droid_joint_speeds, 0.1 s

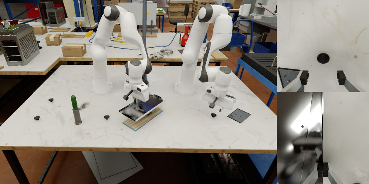R joints 113 23 -63 146 42 31 55, 383 -58 105, 0 0 -100, -66 -75 0, 1. L joints -65 10 40 158 -25 15 -42, 419 483 76, 0 0 -100, -66 -76 0, 58. Camera 1458 -22 805, -86 -1 -51, -2 100 0

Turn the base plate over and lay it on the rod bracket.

[0.03, -0.03, -0.02, 0.05, 0.00, -0.03, -0.01, 1.00, 0.00, 0.00, 0.00, 0.00, 0.00, 0.00, 0.00, 0.28]
